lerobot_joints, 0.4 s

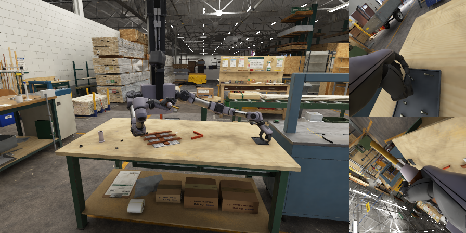R joints 53 -5 78 -90 96 -52, 524 28 1192, -15 80 59, -5 59 -81, 0, tips 35 63 104, 21 37 68, 5 36 68, -11 32 64, -25 30 61. L joints 17 67 50 72 -53 -18, 409 819 773, 1 1 -100, -93 -38 -1, 5, tips 15 -32 108, 22 -61 109, 5 -43 74, -11 -40 66, -27 -38 59. Torso joints 297. Base. Camera 1673 -247 1384, -94 22 -26, 23 97 0
{"right_j1.pos": 52.8, "right_j2.pos": -4.9, "right_j3.pos": 78.1, "right_j4.pos": -89.9, "right_j5.pos": 95.9, "right_j6.pos": -51.5, "right_grip.pos": 0, "right_thumb_x.pos": 35.3, "right_thumb_y.pos": 63.0, "right_thumb_z.pos": 103.5, "right_index_x.pos": 21.1, "right_index_y.pos": 37.2, "right_index_z.pos": 68.4, "right_middle_x.pos": 5.0, "right_middle_y.pos": 35.8, "right_middle_z.pos": 68.4, "right_ring_x.pos": -10.6, "right_ring_y.pos": 31.6, "right_ring_z.pos": 64.3, "right_little_x.pos": -25.3, "right_little_y.pos": 29.6, "right_little_z.pos": 61.3, "left_j1.pos": 17.2, "left_j2.pos": 66.7, "left_j3.pos": 50.0, "left_j4.pos": 72.0, "left_j5.pos": -53.0, "left_j6.pos": -17.8, "left_grip.pos": 5, "left_thumb_x.pos": 15.1, "left_thumb_y.pos": -31.9, "left_thumb_z.pos": 108.4, "left_index_x.pos": 22.1, "left_index_y.pos": -60.7, "left_index_z.pos": 109.4, "left_middle_x.pos": 5.0, "left_middle_y.pos": -43.4, "left_middle_z.pos": 74.1, "left_ring_x.pos": -11.3, "left_ring_y.pos": -40.1, "left_ring_z.pos": 65.9, "left_little_x.pos": -27.0, "left_little_y.pos": -37.6, "left_little_z.pos": 59.2, "t1.pos": 296.6, "forward.pos": 0.0, "left.pos": 0.0, "turn_left.pos": 0.0}

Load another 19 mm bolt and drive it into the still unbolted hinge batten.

{"right_j1.pos": 53.0, "right_j2.pos": -4.9, "right_j3.pos": 78.0, "right_j4.pos": -90.1, "right_j5.pos": 96.1, "right_j6.pos": -51.4, "right_grip.pos": 0, "right_thumb_x.pos": 34.5, "right_thumb_y.pos": 65.5, "right_thumb_z.pos": 102.2, "right_index_x.pos": 21.1, "right_index_y.pos": 45.2, "right_index_z.pos": 57.8, "right_middle_x.pos": 7.0, "right_middle_y.pos": 45.8, "right_middle_z.pos": 57.4, "right_ring_x.pos": -9.6, "right_ring_y.pos": 41.6, "right_ring_z.pos": 53.3, "right_little_x.pos": -25.3, "right_little_y.pos": 38.6, "right_little_z.pos": 47.3, "left_j1.pos": 19.5, "left_j2.pos": 65.2, "left_j3.pos": 47.6, "left_j4.pos": 70.6, "left_j5.pos": -53.4, "left_j6.pos": -19.7, "left_grip.pos": 5, "left_thumb_x.pos": 15.2, "left_thumb_y.pos": -31.6, "left_thumb_z.pos": 108.4, "left_index_x.pos": 21.8, "left_index_y.pos": -60.3, "left_index_z.pos": 109.4, "left_middle_x.pos": 5.0, "left_middle_y.pos": -43.5, "left_middle_z.pos": 73.9, "left_ring_x.pos": -11.4, "left_ring_y.pos": -40.4, "left_ring_z.pos": 66.0, "left_little_x.pos": -27.1, "left_little_y.pos": -37.6, "left_little_z.pos": 60.0, "t1.pos": 296.8, "forward.pos": -0.2, "left.pos": -0.2, "turn_left.pos": 0.0}
